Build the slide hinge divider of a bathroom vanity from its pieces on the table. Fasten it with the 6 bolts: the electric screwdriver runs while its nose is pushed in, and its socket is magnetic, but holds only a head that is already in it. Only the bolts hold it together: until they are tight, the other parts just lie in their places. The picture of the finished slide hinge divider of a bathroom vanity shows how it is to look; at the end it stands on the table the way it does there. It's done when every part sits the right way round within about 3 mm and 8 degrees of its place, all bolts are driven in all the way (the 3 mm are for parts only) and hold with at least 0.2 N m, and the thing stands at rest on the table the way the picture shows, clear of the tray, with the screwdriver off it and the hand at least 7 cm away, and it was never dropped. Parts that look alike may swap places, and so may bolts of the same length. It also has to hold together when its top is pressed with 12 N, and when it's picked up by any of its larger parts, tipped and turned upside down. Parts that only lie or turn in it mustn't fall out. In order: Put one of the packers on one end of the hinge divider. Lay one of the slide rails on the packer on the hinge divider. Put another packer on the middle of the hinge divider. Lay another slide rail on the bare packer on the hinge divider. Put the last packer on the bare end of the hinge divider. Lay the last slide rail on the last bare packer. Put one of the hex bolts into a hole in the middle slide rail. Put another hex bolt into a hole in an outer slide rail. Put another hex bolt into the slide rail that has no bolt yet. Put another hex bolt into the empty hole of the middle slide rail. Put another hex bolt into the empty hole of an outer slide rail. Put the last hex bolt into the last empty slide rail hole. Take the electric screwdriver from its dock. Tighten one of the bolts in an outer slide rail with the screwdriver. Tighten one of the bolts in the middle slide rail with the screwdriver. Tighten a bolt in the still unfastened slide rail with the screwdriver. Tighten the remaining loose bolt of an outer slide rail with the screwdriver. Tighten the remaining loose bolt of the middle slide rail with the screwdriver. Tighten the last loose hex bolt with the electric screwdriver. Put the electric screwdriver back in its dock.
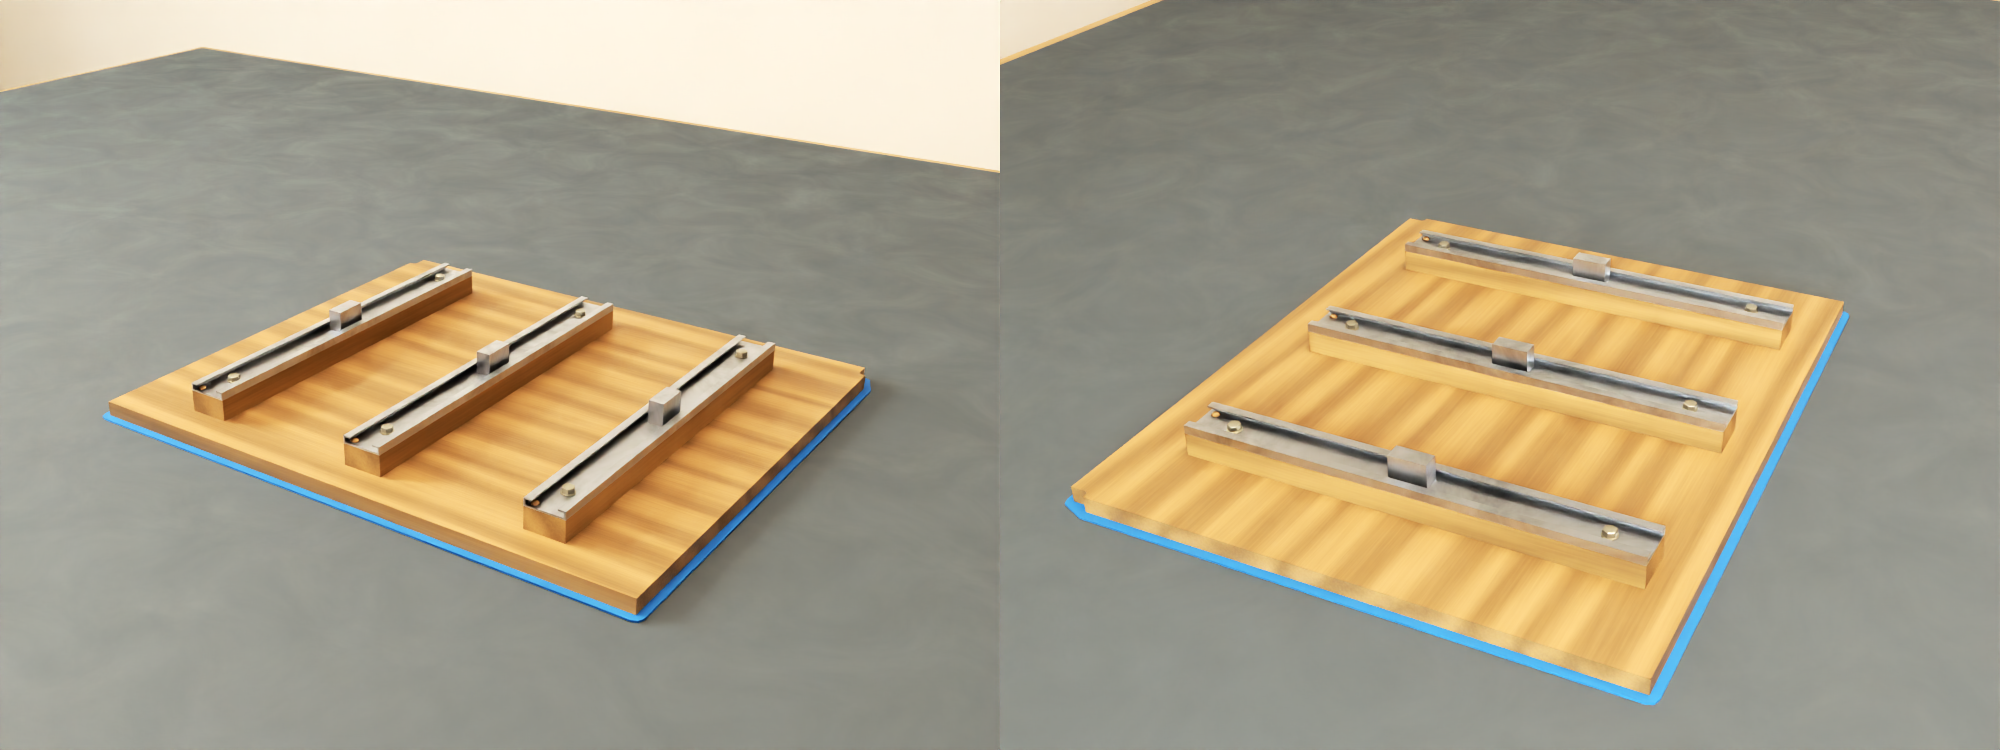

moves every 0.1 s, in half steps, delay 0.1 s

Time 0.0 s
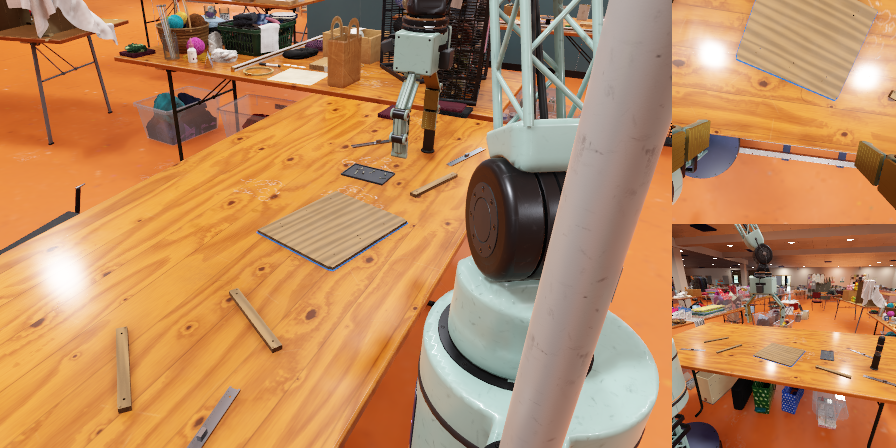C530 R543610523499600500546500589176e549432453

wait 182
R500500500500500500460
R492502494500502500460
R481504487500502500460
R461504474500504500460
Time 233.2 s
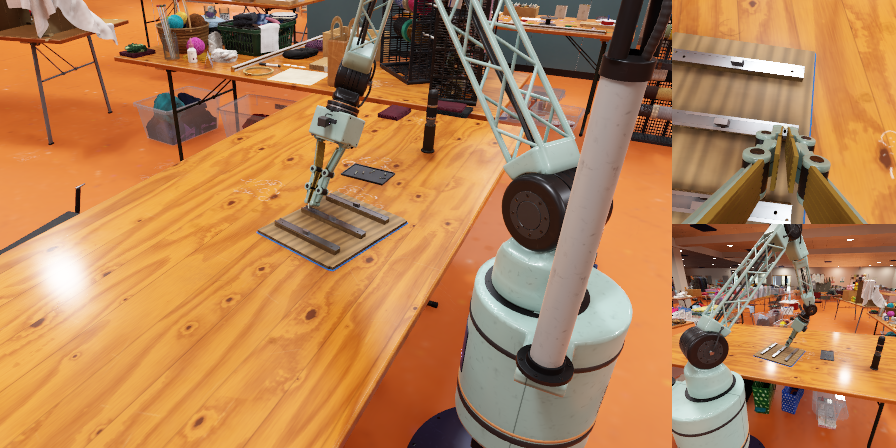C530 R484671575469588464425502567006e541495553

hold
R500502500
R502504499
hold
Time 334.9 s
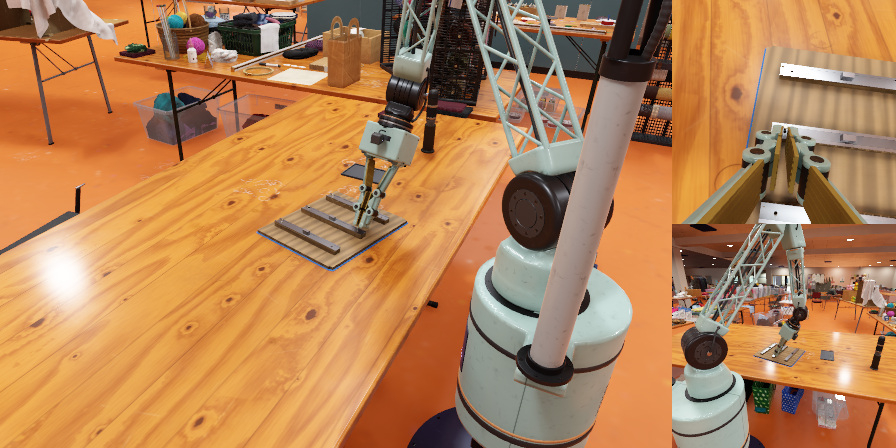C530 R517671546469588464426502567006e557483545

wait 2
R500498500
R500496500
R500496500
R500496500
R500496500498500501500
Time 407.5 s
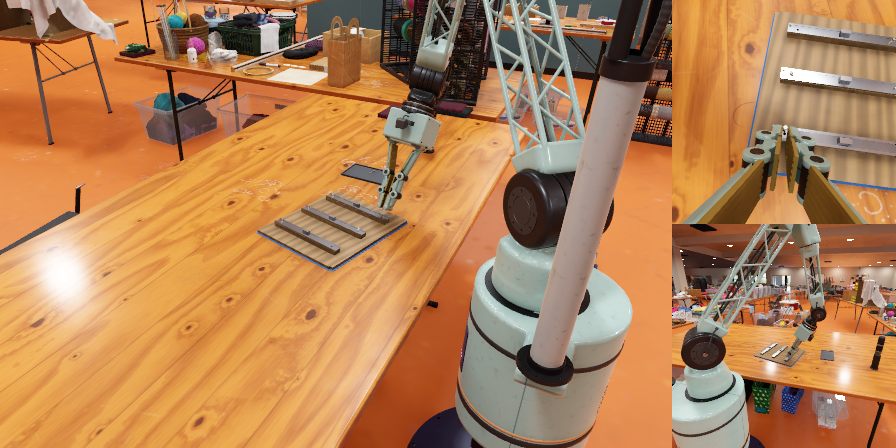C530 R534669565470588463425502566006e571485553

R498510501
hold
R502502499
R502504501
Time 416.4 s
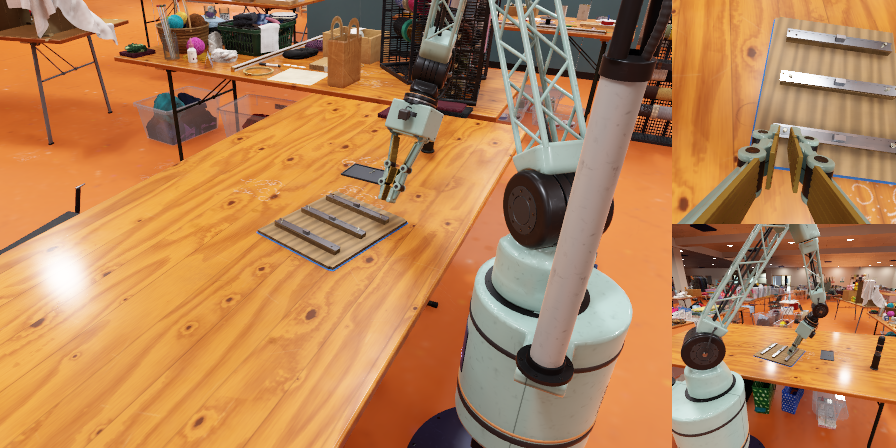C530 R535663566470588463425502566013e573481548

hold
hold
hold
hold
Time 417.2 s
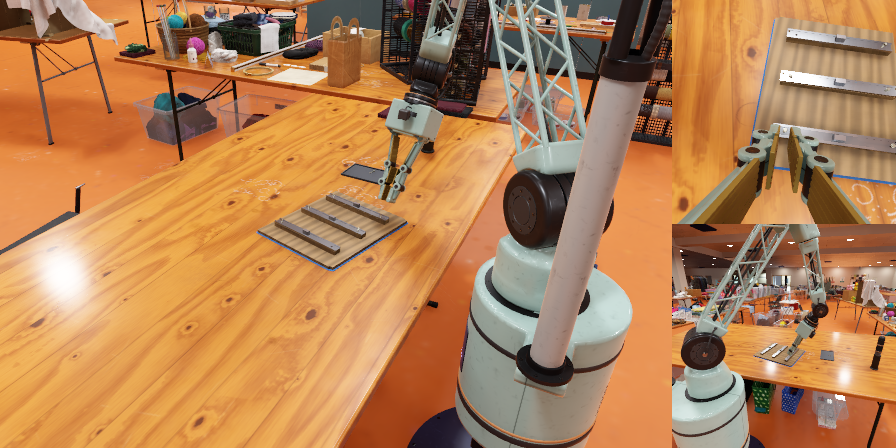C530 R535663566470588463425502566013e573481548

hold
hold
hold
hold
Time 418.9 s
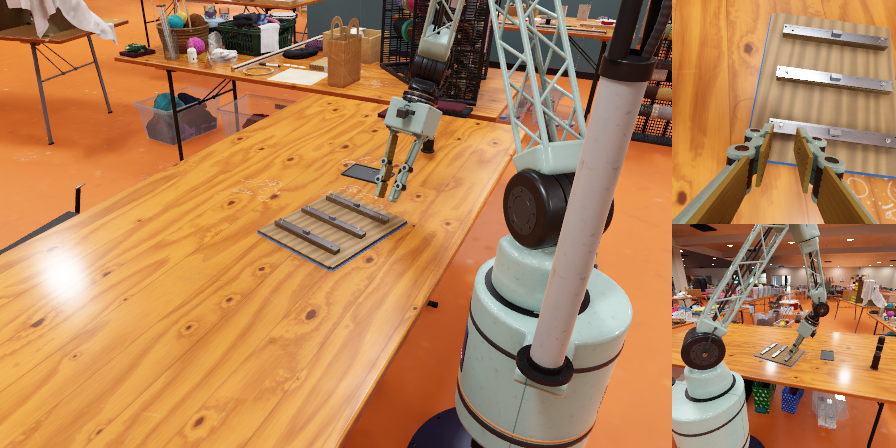C530 R535663572471589466426502567030e572481548

R494504577509504489500
R495506592513506488500
R490508597514506485500
R491510599516506485500
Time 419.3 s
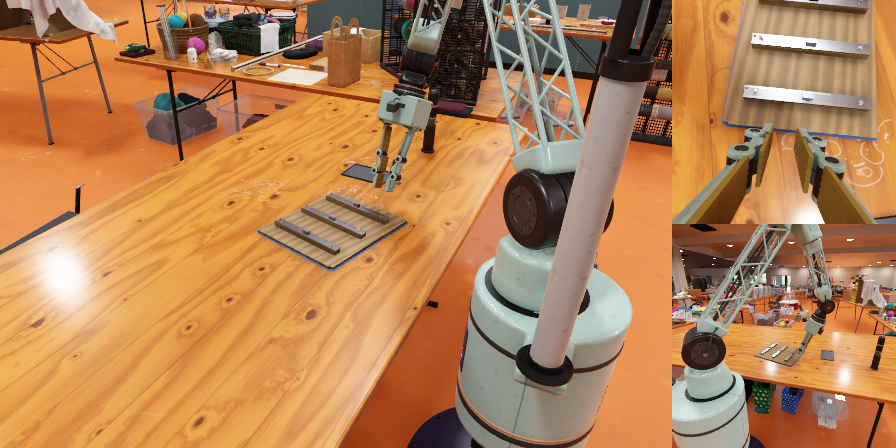C530 R533664588477593472428504570030e570483550

R491512599517506487500
R494510598517506487500
R496510597517508487500
R496508595519508486500
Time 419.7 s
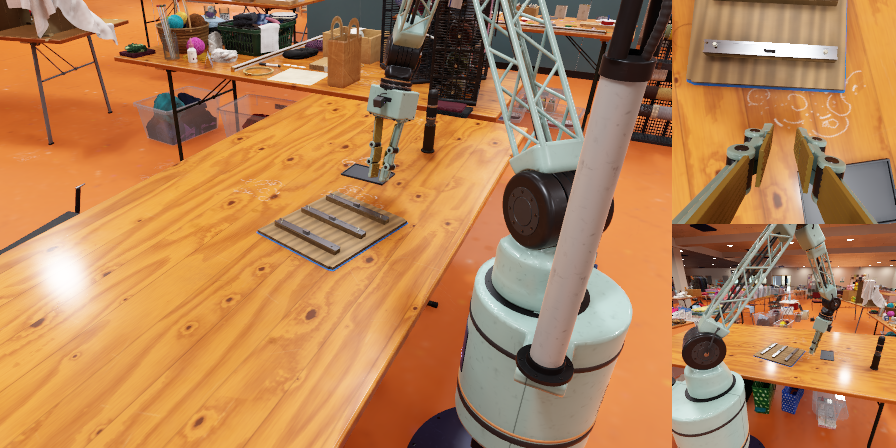C530 R531666612487598482432504573030e564490557

R495512600519506488500
R493514600519506488500
R496518595517506488500
R494518583517506488500
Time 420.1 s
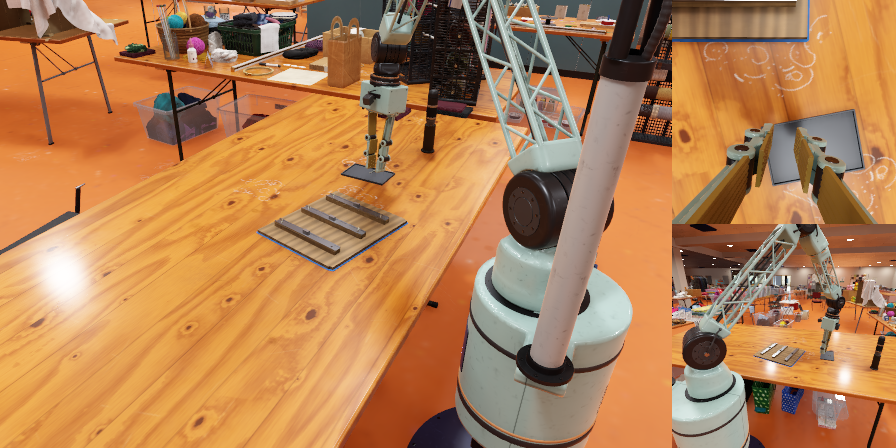C530 R530668631494599492435503576030e561494562

R496518562514504491500
R495514539511502495500
R500508519
hold
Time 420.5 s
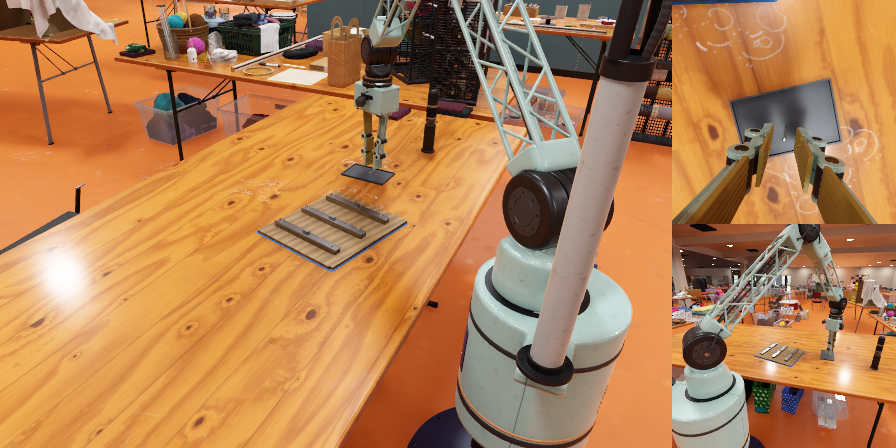C530 R529671643499600498437501578030e557500567

hold
hold
R502500499502500499500
hold
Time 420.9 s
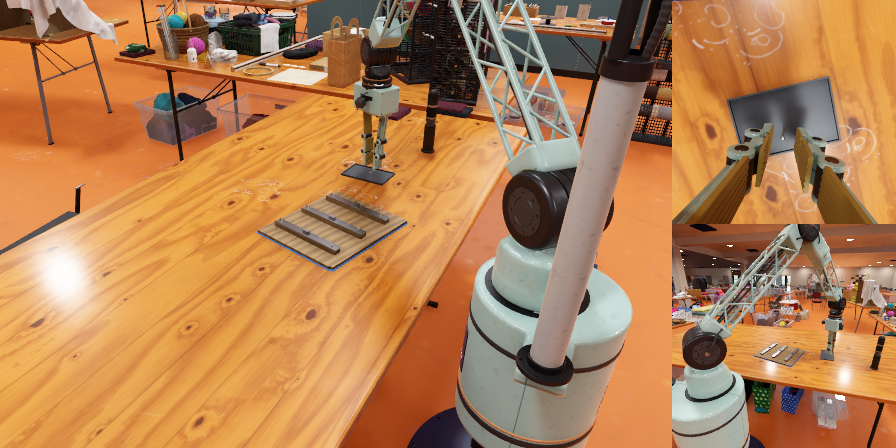C530 R529671643499600500437500578030e557500567

hold
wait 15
R500500500500500500484
R500502500
R500504500
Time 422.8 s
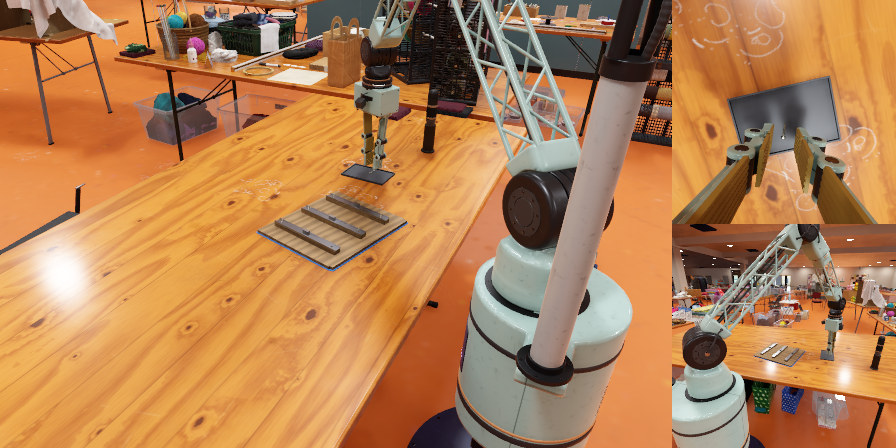C530 R530671643499600500437500578027e557500567

R499510498
R499514498
R498518501
R498516501
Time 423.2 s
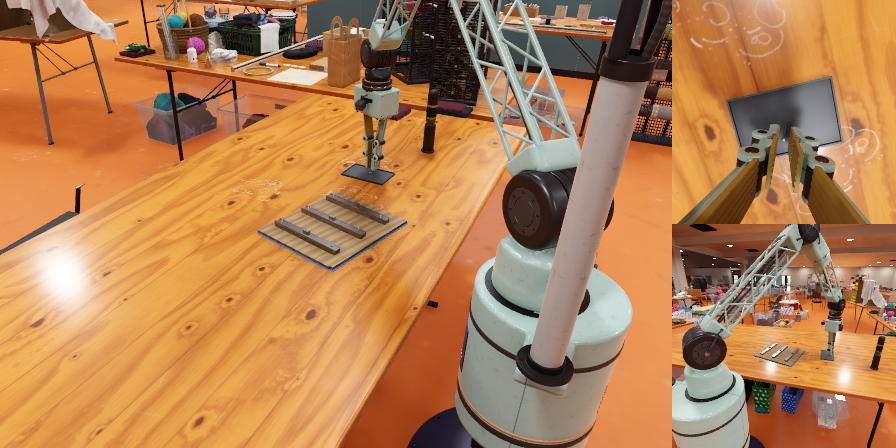C530 R529674642500600500437500578014e556502568

R500510500
hold
R500502500
hold
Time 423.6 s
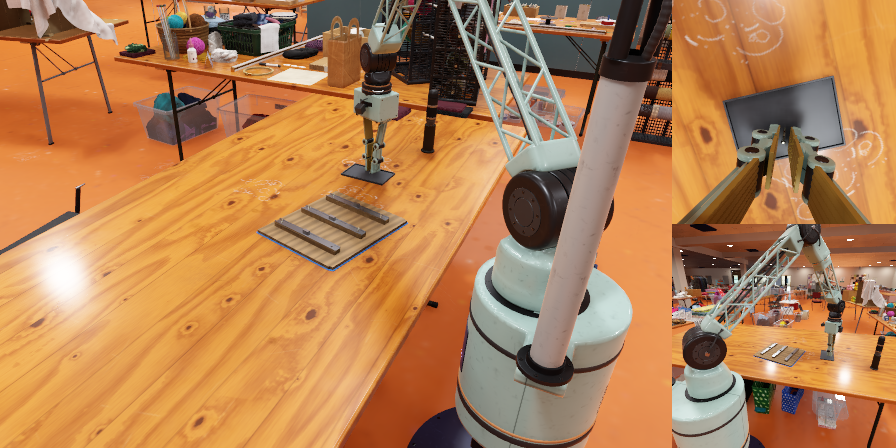C530 R529675643499600500437500578014e556502569

R500500500
hold
hold
hold
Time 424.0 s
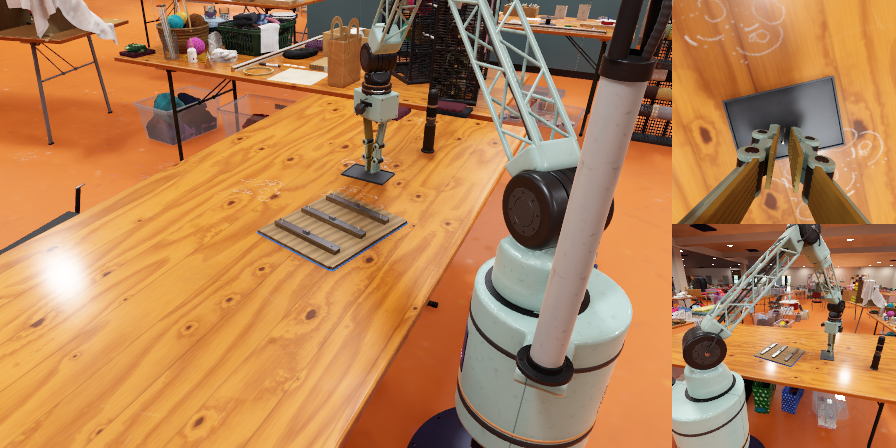C530 R529675643499600500437500578014e556502569

hold
R500502500
hold
R500504500
hold
R500504500
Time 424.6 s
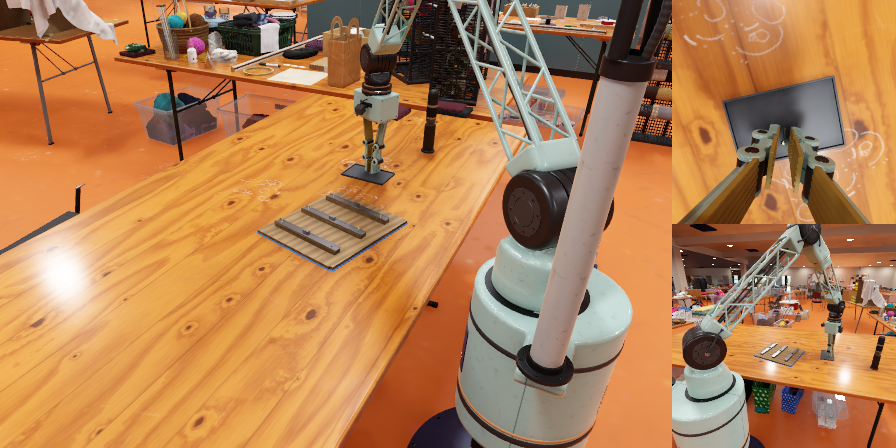C530 R529676643499600500437500578014e556503569

hold
R500502500
R500502500
R500504500
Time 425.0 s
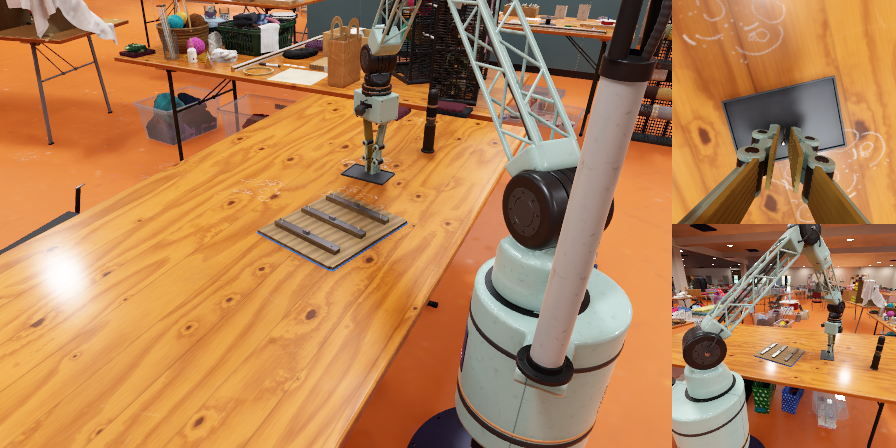C530 R529677642499600500437500578014e556503569

hold
R499502498
R499504498
R499506498
R500500500
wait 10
R498500501500500500486
hold
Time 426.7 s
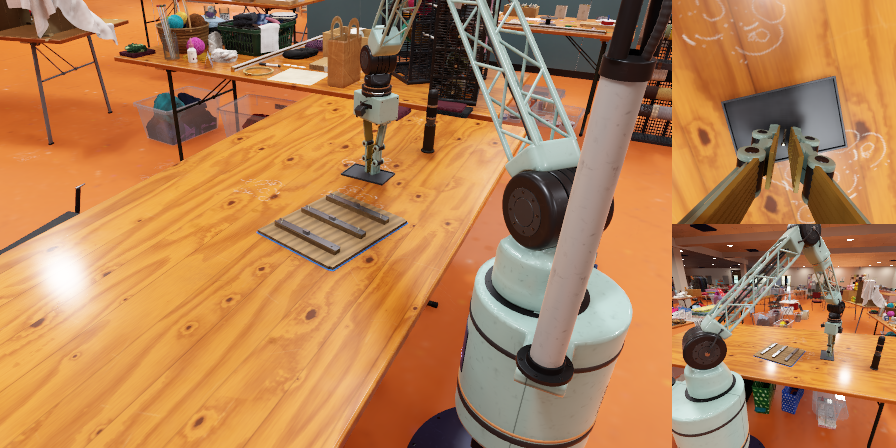C530 R529677642499600500437500578014e556503569

hold
hold
hold
hold
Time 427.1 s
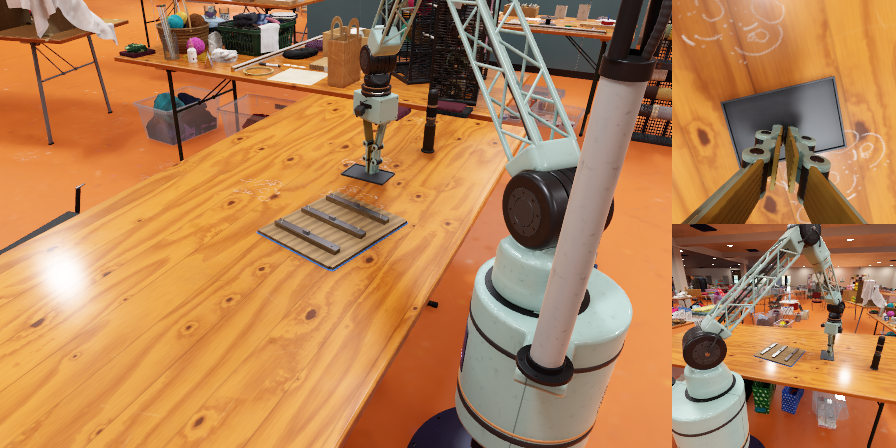C530 R529677642499600500437500578006e556503569

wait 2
R500498500
R502490499
R501480498
R499476498
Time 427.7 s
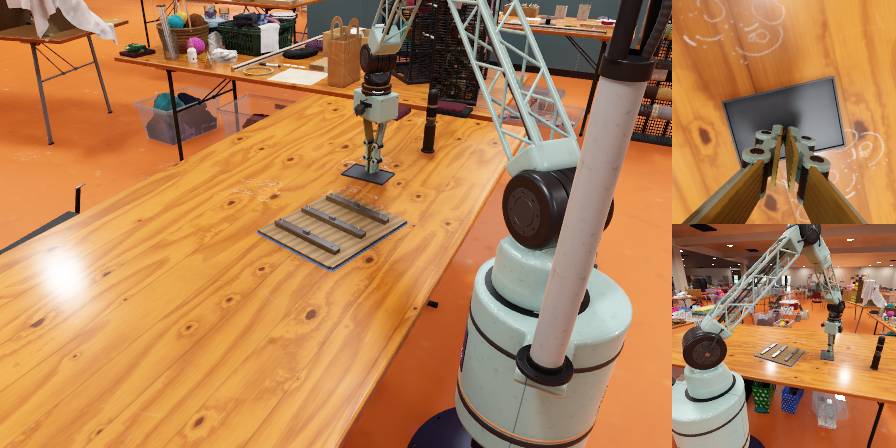C530 R529675642499600500437500578006e556502569

R500480500
hold
hold
hold
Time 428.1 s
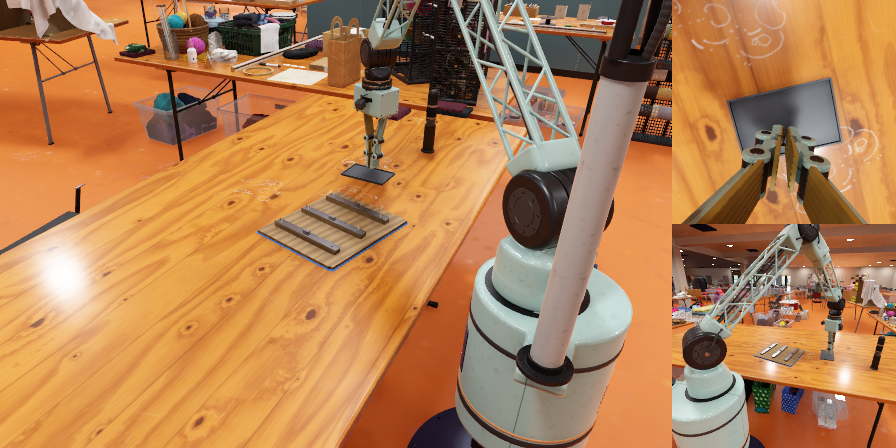C530 R529672642499600500437500578006e557500567

hold
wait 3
R499500498500510500500
R499498498500524500500
R499498496500544500500
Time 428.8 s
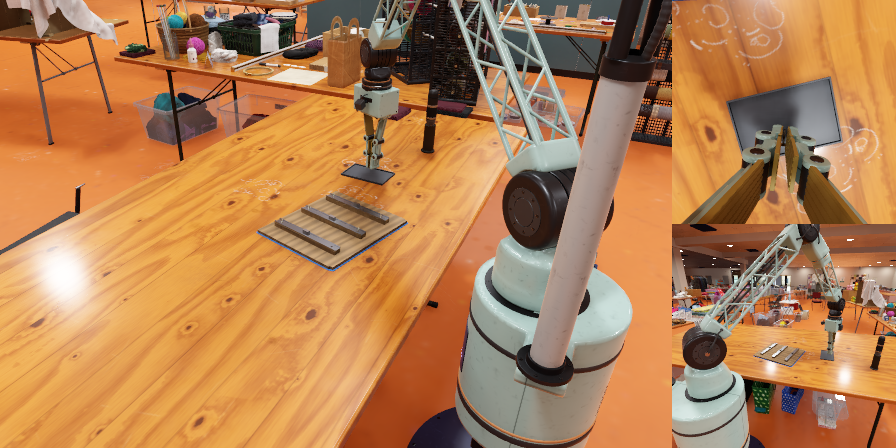C530 R529672642499600500440500580006e557500567

R498500492500564500500
R498506492500568500500
R498512492500554500500
R499516496498536501500
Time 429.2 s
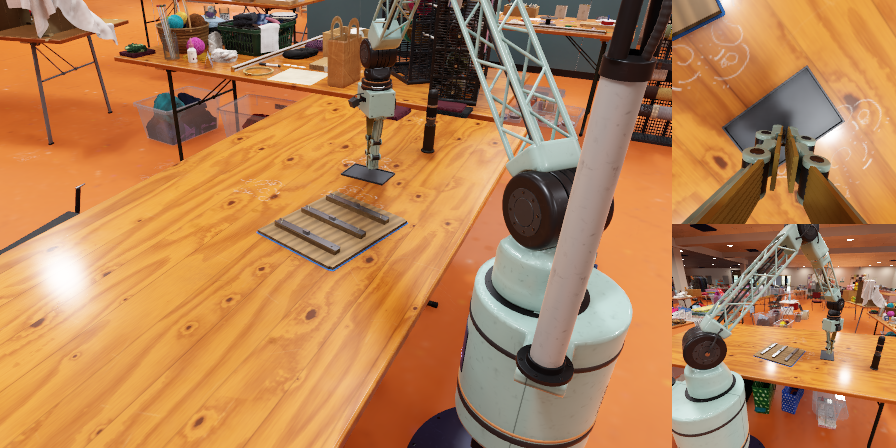C530 R529673640499600501484499599006e556500566

R499514498500516500500
R500510500
R500504500500500500500
hold
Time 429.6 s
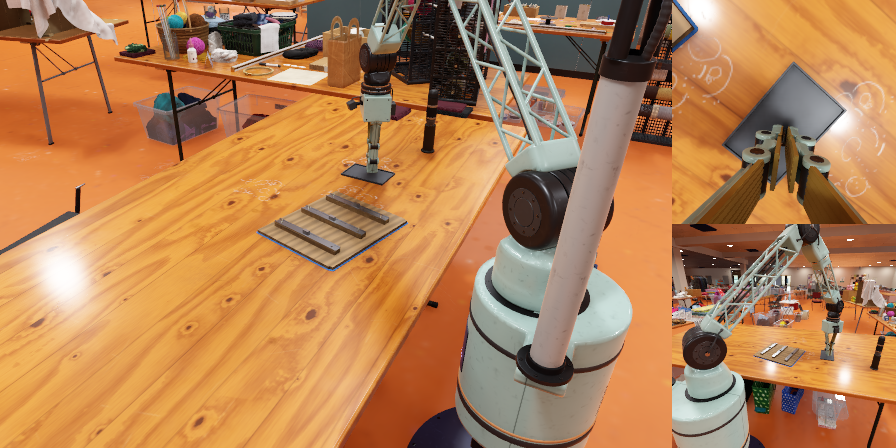C530 R529675640499600500495500600006e556501568

hold
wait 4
R500502500
hold
R500504500
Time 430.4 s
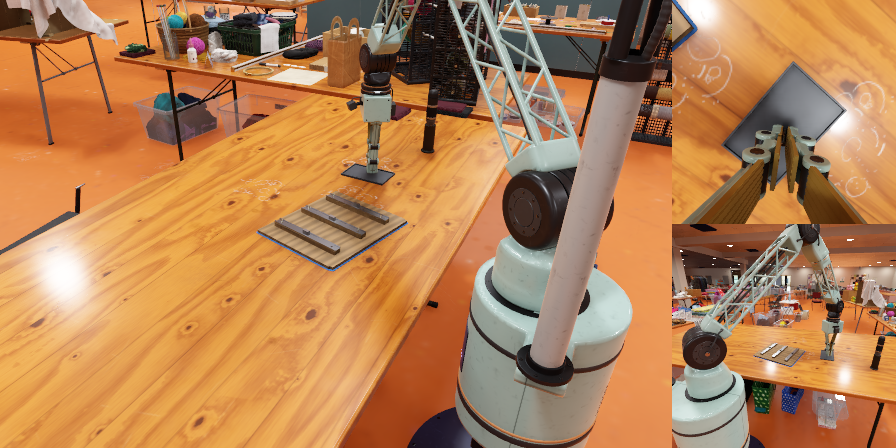C530 R529676640499600500495500600006e556502568

R502504499
R501504498
hold
R500502500
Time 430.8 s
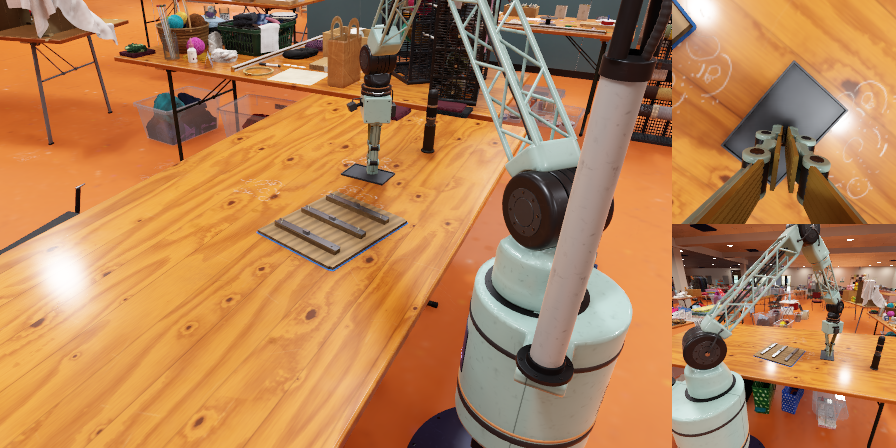C530 R529676640499600500495500600006e556502568

R498502501
R498504501
hold
R501504502
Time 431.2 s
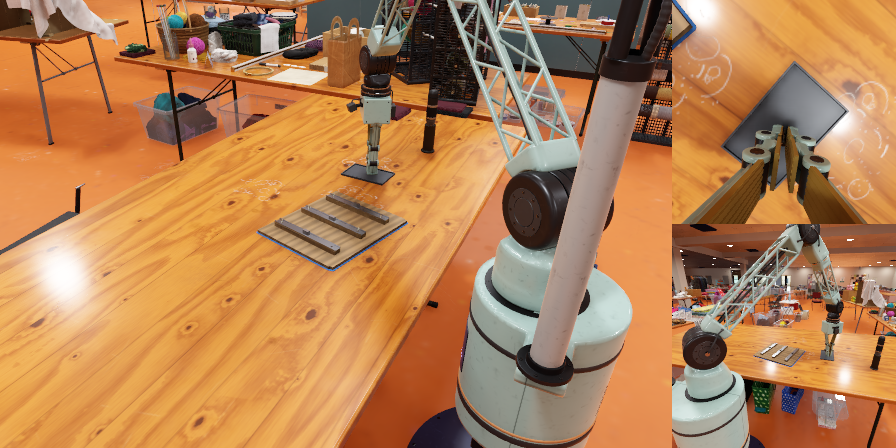C530 R529677640499600500495500600006e555502568

R500506500
R500500500
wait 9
R500498500500500500514
R500498500500500500508
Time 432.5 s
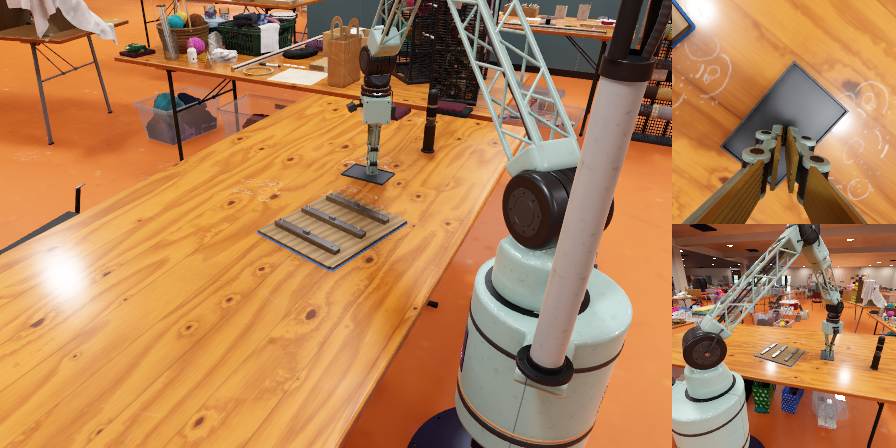C530 R529677640499600500495500600006e555502568

R500498500
hold
hold
hold
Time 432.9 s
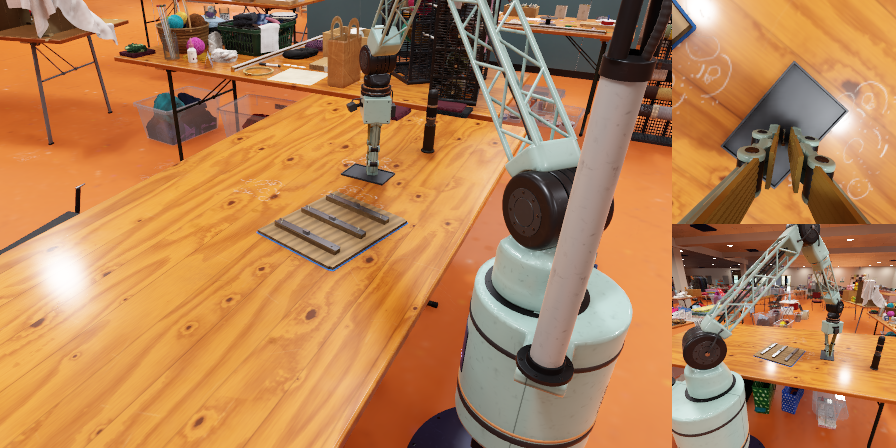C530 R529676640499600500495500600014e556502568

hold
R500496500
R500490500
R502480499
R502474499
R500476500
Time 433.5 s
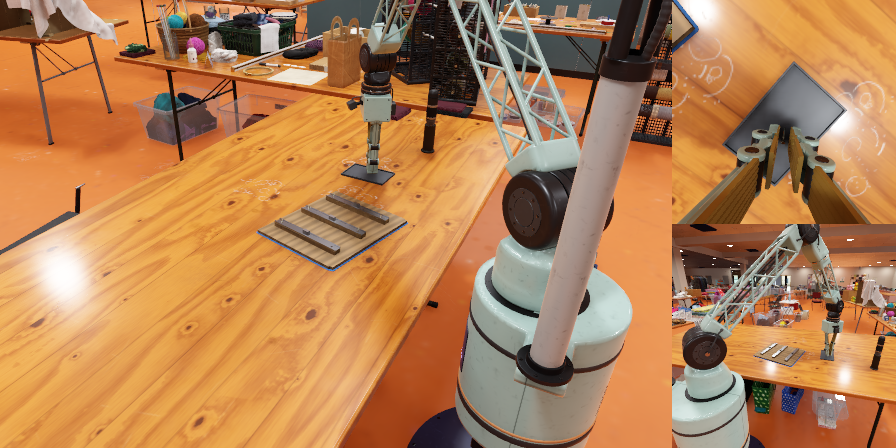C530 R529674640499600500495500600014e556501567

R498484499
R499492498
hold
hold
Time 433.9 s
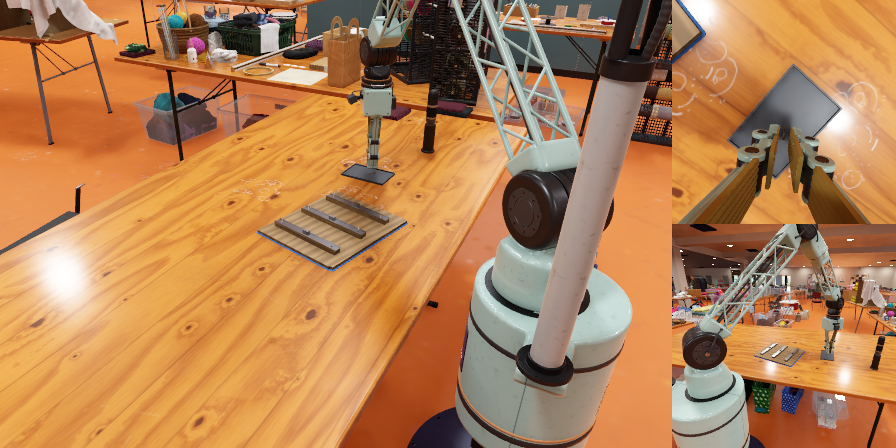C530 R529670639499600500495500600014e557498565

hold
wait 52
R500500500500502500522
R500496500501510502500
R501492502500520506500
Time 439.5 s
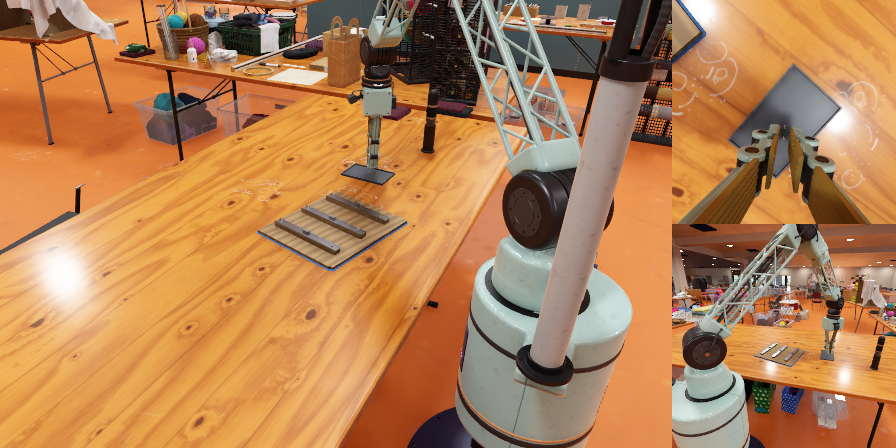C530 R529670639499600500496500600014e557498565

R502486501497536511500
R505482503495552516500
R507478502492566521500
R507478502489574524500
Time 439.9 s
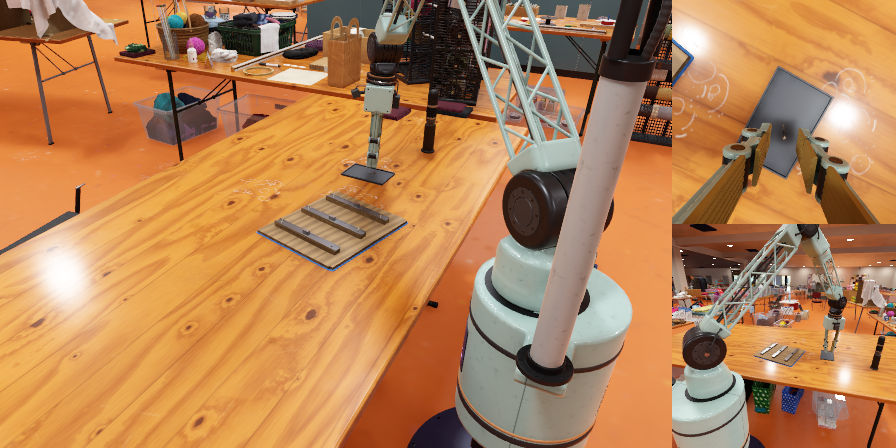C530 R530668639492600500522502597036e561497564

R506482500485578526500
R504488501480578525500
R504492501477576526500
R506496500474576525500
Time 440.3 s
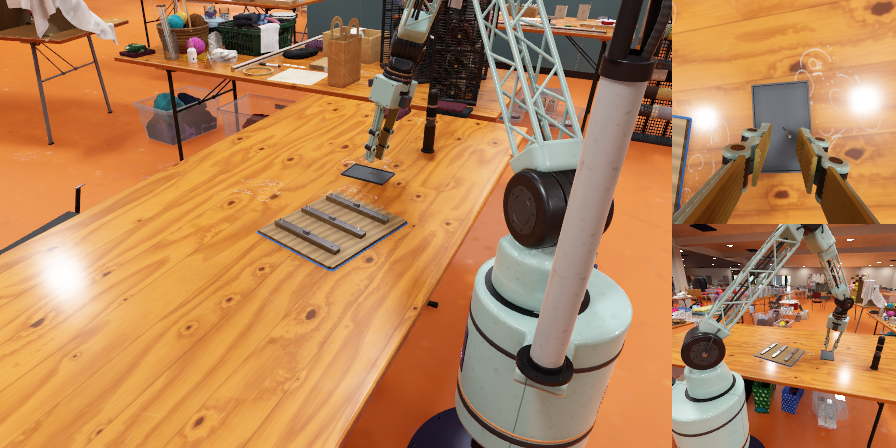C530 R531664639473596500575522563036e572494565

R506496500470574526500
R506498500466572527500
R507498502464572526500
R504498501461570524500
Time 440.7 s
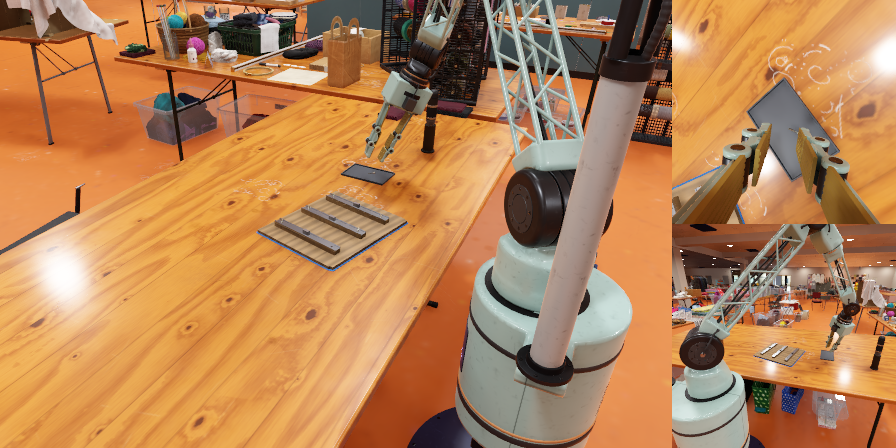C530 R532663639455590499589545506036e581496568

R506500498457568524500
R508500500453566525500
R506500500451562525500
R506502500449560526500
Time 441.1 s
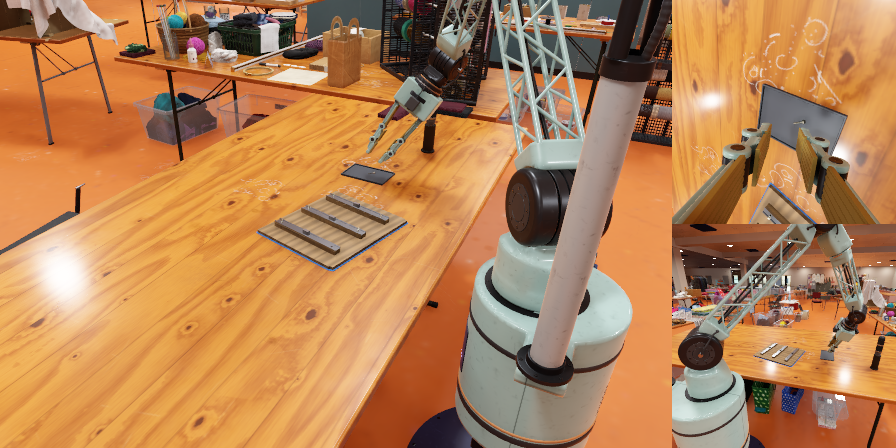C530 R533663638442582499572550453036e587499572

R504506501445558525500
R505508503443556526500
R505516503442552524500
R504522501444546523500
